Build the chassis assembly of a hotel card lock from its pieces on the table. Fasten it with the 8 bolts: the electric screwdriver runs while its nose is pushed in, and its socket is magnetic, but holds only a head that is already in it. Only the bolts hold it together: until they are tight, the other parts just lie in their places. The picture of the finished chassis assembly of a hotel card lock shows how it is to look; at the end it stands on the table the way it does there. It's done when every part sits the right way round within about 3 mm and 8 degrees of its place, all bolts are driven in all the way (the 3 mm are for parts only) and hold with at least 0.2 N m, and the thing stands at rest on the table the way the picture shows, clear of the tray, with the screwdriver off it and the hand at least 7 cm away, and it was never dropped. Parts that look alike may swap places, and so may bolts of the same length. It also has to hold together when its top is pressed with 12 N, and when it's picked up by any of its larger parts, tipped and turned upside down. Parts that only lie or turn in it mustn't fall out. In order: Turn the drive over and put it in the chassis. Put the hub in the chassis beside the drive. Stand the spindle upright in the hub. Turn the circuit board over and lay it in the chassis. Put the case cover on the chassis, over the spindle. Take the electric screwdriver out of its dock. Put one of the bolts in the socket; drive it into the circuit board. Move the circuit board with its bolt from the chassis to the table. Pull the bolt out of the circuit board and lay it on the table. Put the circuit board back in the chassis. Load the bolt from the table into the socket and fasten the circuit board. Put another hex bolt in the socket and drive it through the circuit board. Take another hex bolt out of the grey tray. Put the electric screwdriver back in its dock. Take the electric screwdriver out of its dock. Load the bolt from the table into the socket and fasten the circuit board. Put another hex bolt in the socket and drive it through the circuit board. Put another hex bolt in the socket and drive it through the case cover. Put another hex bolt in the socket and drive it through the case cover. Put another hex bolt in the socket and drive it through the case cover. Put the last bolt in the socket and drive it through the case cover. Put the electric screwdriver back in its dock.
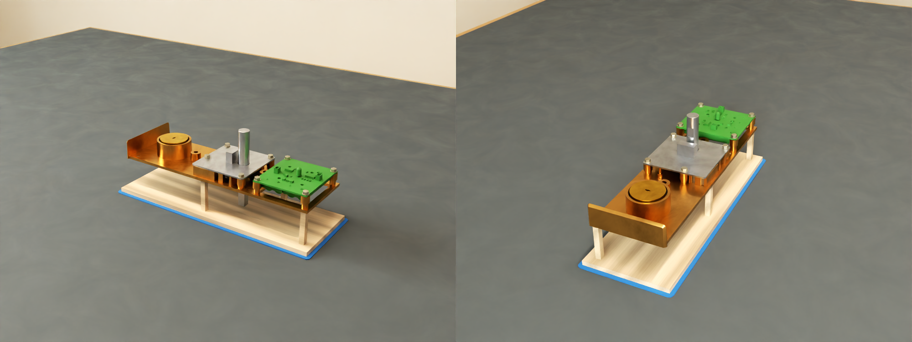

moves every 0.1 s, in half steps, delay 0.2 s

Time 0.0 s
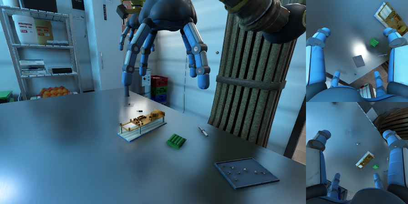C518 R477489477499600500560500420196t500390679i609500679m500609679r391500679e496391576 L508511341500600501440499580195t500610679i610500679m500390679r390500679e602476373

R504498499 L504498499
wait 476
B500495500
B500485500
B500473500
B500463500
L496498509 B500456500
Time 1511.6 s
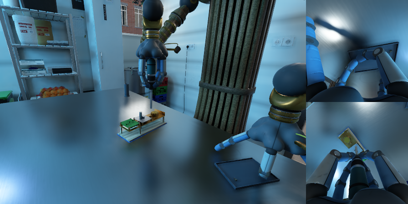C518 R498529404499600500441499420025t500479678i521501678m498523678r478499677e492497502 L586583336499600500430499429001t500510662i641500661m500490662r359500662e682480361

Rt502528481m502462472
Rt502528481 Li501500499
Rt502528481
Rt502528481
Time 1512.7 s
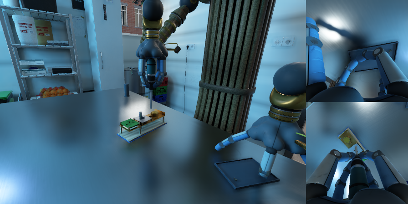C518 R498529404499600500441499420025t500479678i521501678m499523678r478499677e492497502 L586582336499600500430499429001t500510662i640500663m500490662r361500662e683479361

Rt502528481 L519490547e520478496
Rt502528481i461500470 L526496558e520470490
Rt502528481 L526500560e522476496
Rt502528481 L528500562e518470488
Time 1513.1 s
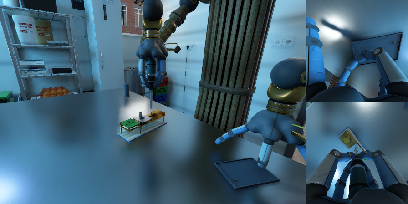C518 R498529404499600500441499420025t500479678i521501678m499523678r478499677e492497502 L590580345499600499430499429001t500510662i640500663m500490662r361500662e688475361

Rt502528481 L526500562
Rt502528481 L525500556m499500500
Rt502528481 L519506543e505486495
Rt502528481 L514514528e491476473
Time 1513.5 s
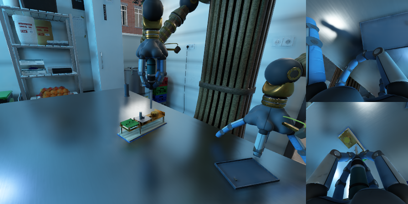C518 R498529404499600500441499420025t500479678i521501678m499523678r478499677e492497502 L596580358499600499430499429001t500510662i640500663m500490662r361500662e693472362

Rt502528481 L507516513
Rt502528481 L501514506m501500500
Rt502528481 L501510504
Rt502528481 Lm500501500
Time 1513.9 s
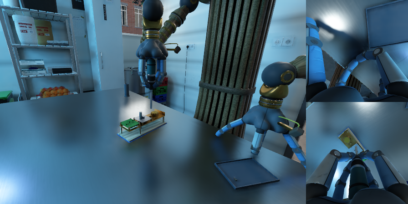C518 R498529404499600500441499420025t500479678i521501678m499523678r478499677e492497502 L598584362499600500430499429001t500510662i640500663m500490662r361500662e692469359

Rt502528481 L500500502
Rt502528481 L500498502i504500497
Rt502528481 Lt500501500i505500496m500500499r498500500
Rt502528481 Lt500502501m500498500r497500498
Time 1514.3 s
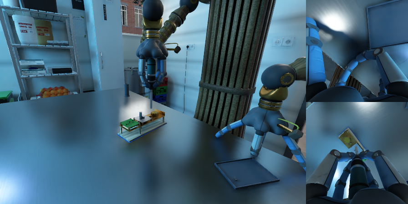C518 R498529404499600499441499420025t500479678i521501678m499523678r478499677e492497502 L598585362499600500430499429000t500510662i640500663m500490663r361500662e691469359

Rt502528481 Lt500504500i503500497m500496500r495500496
Rt502528481m501461471 Li503500497r496500496
Rt502528481 Lt500502500
Rt502528481 Li504500496
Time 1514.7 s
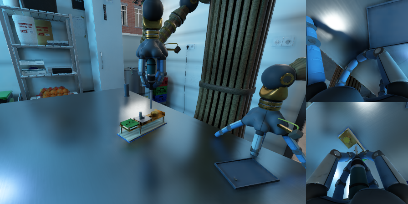C518 R498529404499600500441499420025t500479678i521501678m499523678r478499677e492497502 L598585362499600500430499429007t500514662i643500661m500487662r356500659e691469359

Rt502528481 L499496504
Rt502528481 L499494504
Rt502528481 L497492507i503500497
Rt502528481 L494492509
Rt502528481 L490494512
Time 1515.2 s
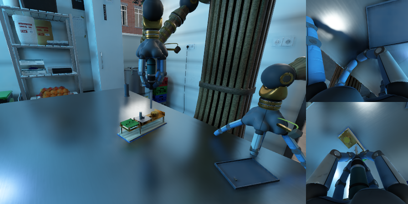C518 R498529404499600500441499420025t500479678i521501678m499523678r478499677e492497502 L598584362499600500430499429008t500514663i643500661m500486663r354500657e691469359

Rt502528481 L490496512i503500497
Rt502528481 L492496512
Rt502528481 L494496509
Rt502528481 Li503500497
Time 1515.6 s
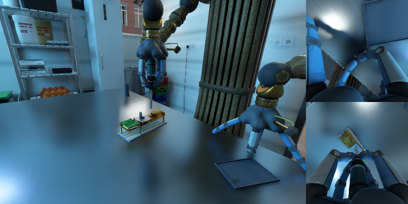C518 R498529404499600500441499420025t500479678i521501678m499523678r478499677e492497502 L595583364499600500430499429008t500514663i641500662m500486663r354500657e690470358

Rt502528481
Rt502528481 Li503500497
Rt502528481 Li503500497
Rt502528481 Li503500497
Rt502528481 Li503500497
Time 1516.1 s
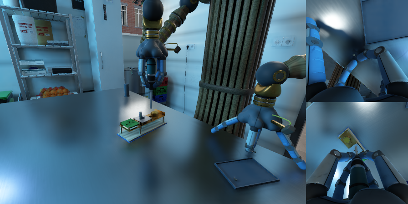C518 R498529404499600500441499420025t500479678i521501678m499523678r478499677e492497502 L595583365499600500430499429008t500514663i638500664m500486663r354500657e690470358

Rt502528481 Li504500496
Rt502528481
Rt502528481 Li506500495
Rt502528481
Rt502528481
Rt502528481 Li505500496
Rt502528481 Li505500496
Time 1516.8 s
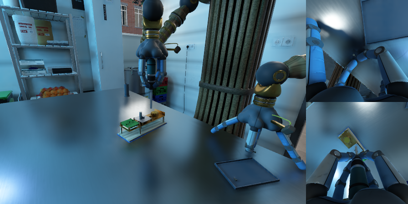C518 R498529404499600500441499420025t500479678i521501678m499523678r478499677e492497502 L595583365499600500430499429008t500514663i639500664m500486663r354500657e690470358

Rt502528481 Li505500496
Rt502528481 Li504500496
Rt502528481 Li503500497
Rt502528481
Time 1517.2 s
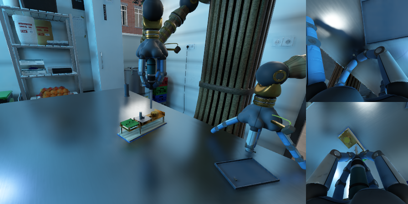C518 R498529404499600500441499420025t500479678i521501678m499523678r478499677e492497502 L595583365499600500430499429008t500514663i643500660m500486663r354500657e690470358

Rt502528481
Rt502528481
Rt502528481
Rt502528481
Rt502528481
Rt502528481
Rt502528481
Rt502528481
Rt502528481
Rt502528481
Rt502528481
Rt502528481
Rt502528481
Rt502528481
Rt502528481
Rt502528481
Rt502528481
Rt502528481
Rt502528481 L500500502
Rt502528481 L500502500
Rt502528481 L502506500
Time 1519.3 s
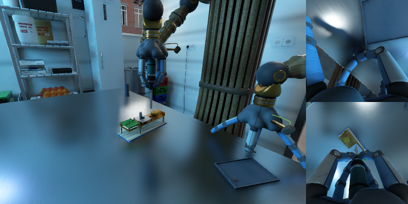C518 R498529404499600500441499420025t500479678i521501678m499523678r478499677e492497502 L595583365499600500430499429008t500514663i646500658m500486663r354500657e690470358

Rt502528481 L502508500
Rt502528481 L502508500
Rt502528481 L502506502
Rt502528481 L500504502
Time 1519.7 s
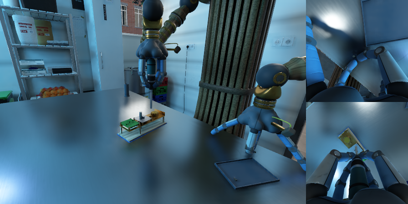C518 R498529404499600500441499420025t500479678i521501678m499523678r478499677e492497502 L595585364499600500430499429008t500514663i646500658m500486663r354500657e689471358

Rt502528481
Rt502528481 Lt500496501m500504501
Rt502528481
Rt502528481 Lt500496501m500504501
Rt502528482 Lt500496500m500505500
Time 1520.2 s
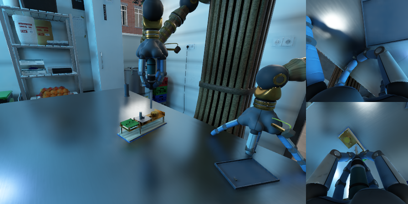C518 R498529404499600500441499420025t500479678i521501678m499523678r478499677e492497502 L595585364499600500430499429004t500512662i646500658m500488662r354500657e689471358

Rt502528482r537502473 Lt500499499m500501499r500500501
Rt502528481 Lt500497498i496500504m500504497r502500502
Rt502528481 L502500502t500496497i492500506m500506496r507500506
Rt502528481 L502496502r510500508
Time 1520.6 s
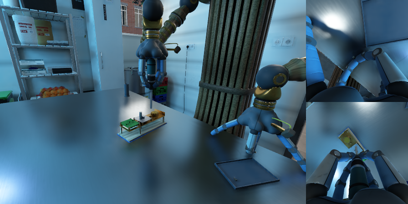C518 R498529404499600500441499420025t500479678i521501678m499523678r478499677e492497502 L595585364499600500430499429000t500508662i646500658m500491662r353500657e689471358

Rt502528482 L502492502i492500506r509500507
Rt502528482 L502490500t500497498i492500506r507500505
Rt502528482 L504492499i492500505r505500504
Rt502528481 L506492497i492500505
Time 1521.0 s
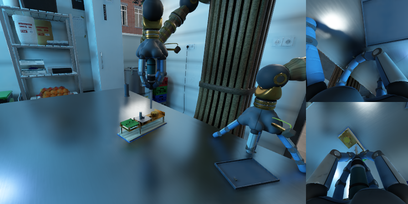C518 R498529404499600500441499420025t500479678i521501678m499523678r478499677e492497502 L595584364499600500430499429000t500508662i637500665m500492662r366500668e690470358

Rt502528481 L506494497i492500505r501500501
Rt502528481 L506496497i492500505
Rt502528482 L506496497i492500505
Rt502528482 Li491500505
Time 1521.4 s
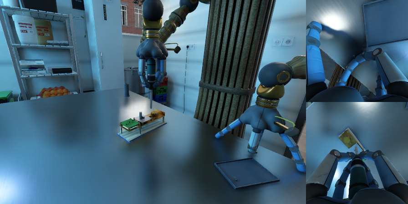C518 R498529404499600500441499420025t500479678i521501678m499523678r478499677e492497502 L596583363499600500430499429000t500508662i628500671m500492662r370500670e690469358

Rt502528482 Li491500504
Rt502528481 Li493500503
Rt502528481 Lt500498498i496500502m500504497r498500498
Rt502528481 Lt500501499i507500497m500501498r495500496
Rt502528482 Lt500505500i510500495m500495500r483500487
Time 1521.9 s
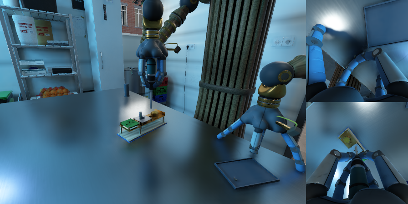C518 R498529404499600500441499420025t500479678i521501678m499523678r478499677e492497502 L597583362500600499430499429000t500508662i622500674m500492662r372500672e690469358

Rt502528482i461501470 Lt500506501i519500487m500493501r485500489
Rt502528481 Li519500486
Rt502528481 Li513500490r495500496
Rt502528482 L501498504t500501500i506500495r495500495
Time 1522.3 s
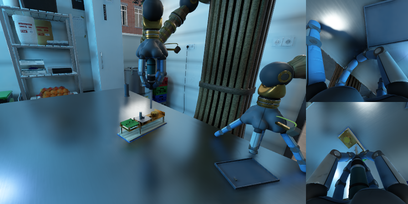C518 R498529404499600500441499420024t500479678i521501678m498523678r478499677e492497502 L597583362499600500430499429008t500514663i640500663m500487662r359500662e690469358

Rt502528482 L497496507
Rt502528482 L495492507r496500496
Rt502528482i461500470 L495490507i502500498r497500497
Rt502528481 L495492507r497500497
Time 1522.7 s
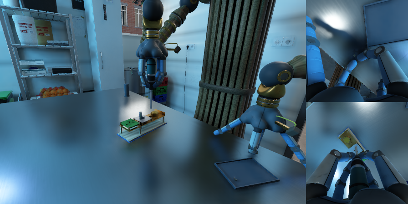C518 R498529404499600500441499420024t500479678i521501678m498523678r478499677e492497502 L596582363499600500430499429010t500515663i644500659m500486663r359500662e690469358

Rt502528481
Rt502528481 Lr497500497
Rt502528481 Lr497500497
Rt502528481 Lr497500497
Rt502528481 Lr497500497
Rt502528481
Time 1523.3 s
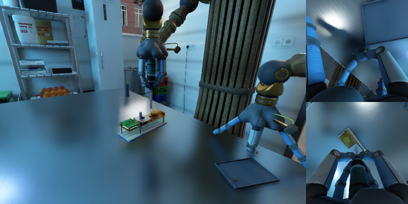C518 R498529404499600500441499420024t500479678i521501678m498523678r478499677e492497502 L595582364499600500430499429010t500515663i644500659m500485663r362500665e690469357

Rt502528481 Lr495500496
Rt502528481 Lr494500495
Rt502528481
Rt502528481 Lr495500496
Rt502528481 Lr495500496
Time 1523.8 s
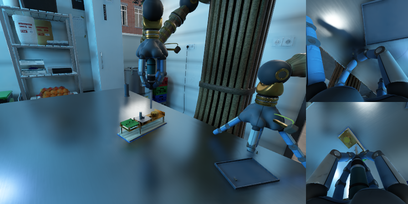C518 R498529404499600500441499420024t500479678i521501678m498523678r478499677e492497502 L595582364499600500430499429010t500515663i644500659m500485663r360500663e690469357

Rt502528481 Lr495500496
Rt502528481 Lr497500497
Rt502528481
Rt502528481
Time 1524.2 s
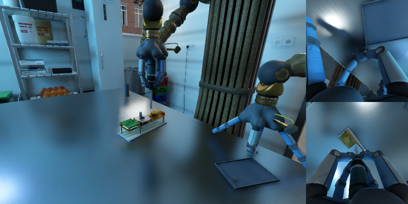C518 R498529404499600500441499420024t500479678i521501678m498523678r478499677e492497502 L595582364499600500430499429010t500515663i644500659m500485663r356500659e690469357

Rt502528481
Rt502528481
Rt502528481
Rt502528481
Rt502528481
Rt502528481
Rt502528481
Rt502528481
Rt502528481
Rt502528481
Rt502528481
Rt502528481
Rt502528481
Rt502528481
Rt502528481
Rt502528481 L502498502t500502500m500498500
Rt502528481 L507498497e503500504
Rt502528481 L511498492
Rt502528481 L514500489
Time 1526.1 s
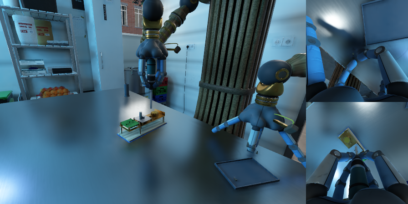C518 R498529404499600500441499420024t500479678i521501678m498523678r478499677e492497502 L596582363499600500430499429011t500516663i644500659m500485663r354500658e691468358

Rt502528481 L512504489
Rt502528481 L507508495
Rt502528481 L502510500
Rt502528481 L500510502
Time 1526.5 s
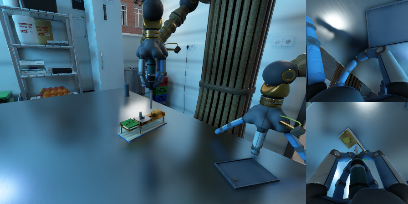C518 R498529404499600500441499420024t500479678i521501678m498523678r478499677e492497502 L598583361499600500430499429013t500517663i644500659m500484663r354500658e692467358

Rt502528481
Rt502528481 L500500502
Rt502528481i460500470
Rt502528481
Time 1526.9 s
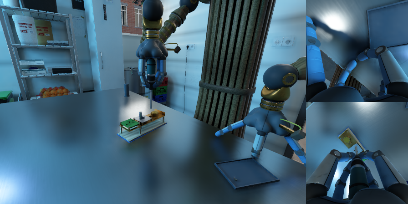C518 R498529404499600500441499420024t500479678i521501678m498523678r478499677e492497502 L598585360499600500430499429013t500517663i644500659m500484663r354500658e691468358

Rt502528481
Rt502528481
Rt502528481
Rt502528481
Rt502528481
Rt502528481
Rt502528481
Rt502528481
Rt503528481
Rt503528481
Rt503528481
Rt503528481
Rt503528481
Rt503528481
Rt503528481
Rt503528481
Rt503528481
Rt503528481 Lt500498500i502500498m500502500
Rt503528481 Lt500495500m500505500
Rt503528481
Rt503528481 Lt500495500m500505500
Rt503528481 Lt500495500m500505500
Rt503528481m502461472 Lt500495500m500505500
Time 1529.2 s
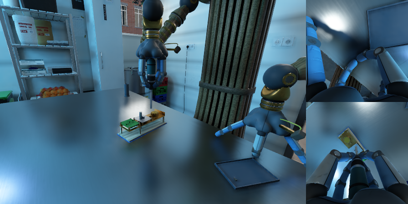C518 R498529404499600500441499420024t500479678i521501678m498523678r478499677e492497502 L598585360499600500430499429003t500511663i643500660m500488663r354500658e691468358

Rt503528481 Lt500500499m500502498
Rt503528481 Lt500500498i500500499m500503496r504500503
Rt503528481 Li499500501r507500506
Rt503528481 Lt500497499i498500501m500503499r507500506
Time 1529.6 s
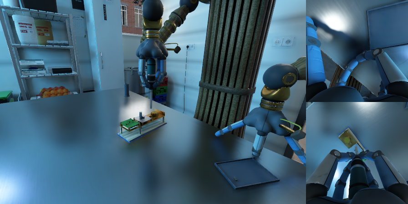C518 R498529404499600500441499420024t500479678i521501678m499523678r478499677e492497502 L598585360499600500430499429000t500510663i642500661m500490663r355500658e691468358

Rt503528481 L501498504r506500505
Rt503528481 Li499500500r505500504
Rt503528481 Li495500504m500504498
Rt503528481 Lr503500502
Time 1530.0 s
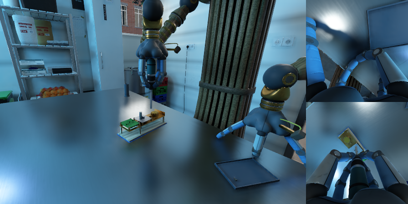C518 R498529404499600500441499420024t500479678i521501678m499523678r478499677e492497502 L598585361499600500430499429000t500509663i640500662m500490664r363500665e691468358

Rt503528481
Rt503528481
Rt503528481 Li498500501
Rt503528481
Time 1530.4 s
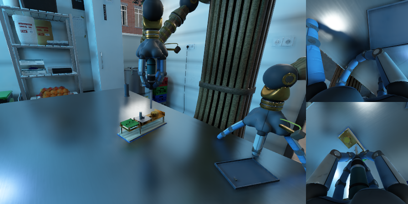C518 R498529404499600500441499420024t500479678i521501678m499523678r478499677e492497502 L598584361499600500430499429000t500509663i635500666m500490664r365500666e691468358

Rt503528481
Rt503528481
Rt503528481
Rt503528481
Rt503528481e494494499 L500498502
R500496502497502496500t503528481e491494504 L500492502
R502496500493504495500t503528481e490496510 L500484502
R504498499488510490500t503528481e490498520 L498470502
R506498497485514487500t503528481e489500529 L498456502500498500500e507486497
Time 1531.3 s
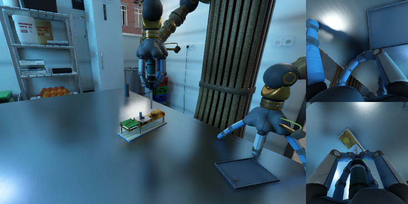C518 R498529404501600497439498421024t500479678i521501678m499523678r478499677e491497503 L598583360499600500430499429000t500509663i635500666m500490664r366500667e692467358

R507500495480518483500t503528481e489502537 L494448503504492501500
R511502492477520478500t503528481e490504545 L492444502507486503500
R511502492477520476500t503528481e507516546 L485444499511480504500
R511500492477520476500t503528481 L483448497513472506500
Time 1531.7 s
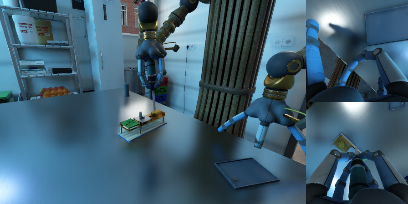C518 R500530401512598483429497430024t500479678i521501678m499523678r478499677e489498512 L597572361498600502434500425000t500509663i635500666m500490664r366500667e695464358

R510502490479520474500t503528481 L479452498516470507500e502478487
R510502490479520474500t503528481 L479452496516468507500e498468480
R508502490481520473500t503528481 L476454494518468507500
R511502492481520473500t503528481 L477458496518468507500
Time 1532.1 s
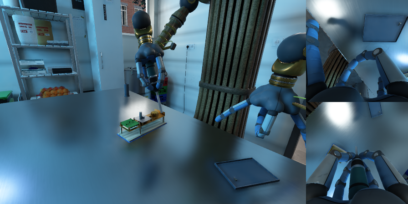C518 R503531398526590465419501442024t500479678i521501678m499523678r478499677e498506520 L593561360492599512452506412000t500509663i634500666m500490664r366500667e697459357

R511504492481518473500t503528481e566540516 L479464498517468505500
R511504492482516471500t503528481m501461471 L481472498519468502500e497498496
R511504492484516471500t503528481 L479484496521468502500e490484482
R510504490484516471500t503528481 L479492496521470502500
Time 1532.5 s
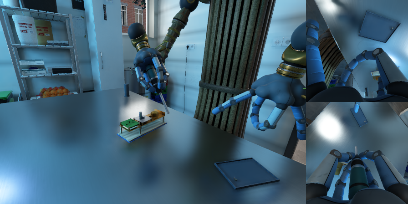C518 R505531395539577449413512452024t500479678i521501678m498523678r478499677e511514524 L588554359484596522475518405000t500509663i634500666m500490664r366500667e698460358

R510506490484516471500t503528481 L479494496521470502500
R511504492484514469500t503528481 L479496496520470500500
R513504491486512468500t503528481 L479498498520470500500
R510504490486512468500t503528481m502461471 L477498498520470500500
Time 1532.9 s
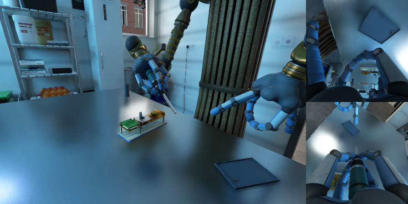C518 R508533391548559435413528460024t500479678i521501678m498523678r478499677e524519525 L582552358477592533498533406000t500509663i634500666m500490664r366500667e696462358

R510504490485512466500t503528481 L479498498522470498500
R510504490485510466500t503528481 L479498498524472497500
R510506490487508466500t503528481 L479498498524474497500
R512506489487506466500t503528481 L477498498524474495500e481518498
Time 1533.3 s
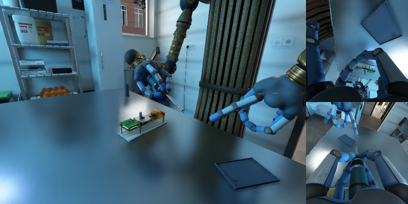C518 R511533388555538426419546463024t500479678i521501678m498523678r478499677e532522525 L577552358470586542519549415000t500509663i634500666m500490664r366500667e694468360

R512506489487506466500t503528481 L477498498524474495500
R512506489487506466500t503528481 L479498498526474495500
R511504492490504469500t503528481 L479498498526474495500
R509502492491502473500t503528481 L479498498525474493500
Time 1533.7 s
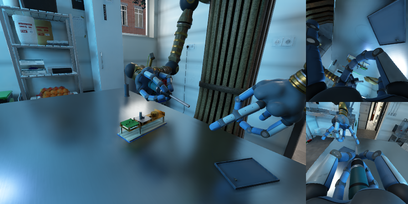C518 R513535385559515420432562461024t500479678i521502678m498523678r478499677e536522524 L572552357464578551537563431000t500509663i634500666m500490664r366500667e690472360

R507500495492502481500t503528481 L478496500527476493500
R504500497496502489500t503528481 L477494498527478493500
R504498501499500494500t503528481 L477492498527478491500
Rt503528481 L479492498529480490500
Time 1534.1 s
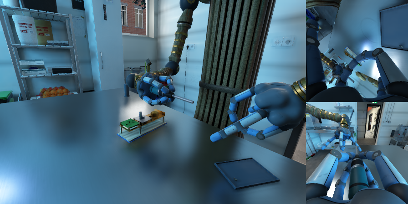C518 R515535383559501419442570459024t500479678i521502678m498523678r478499677e536522523 L567551356458569559552572454000t500509663i634500666m500491664r366500667e686477361

Rt503528481 L479490498529480490500e474510491
Rt503528481 L477488498529480490500
Rt503528481 L479490498529480490500
Rt503528481i460499469 L479490498528482488500
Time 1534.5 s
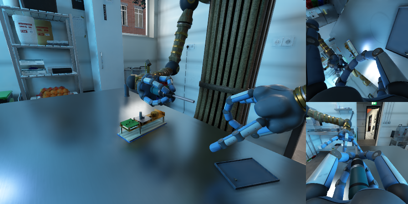C518 R515535383559501419442570459024t500479678i521502678m498523678r478499677e536522523 L562548355453558566563574479000t500509663i634500666m500491664r366500667e681479360

Rt503528481 L479488498528482488500
Rt503528481 L479486498530484488500
Rt503528481 L480486500532486488500
Rt503528481 L477486498532486488500
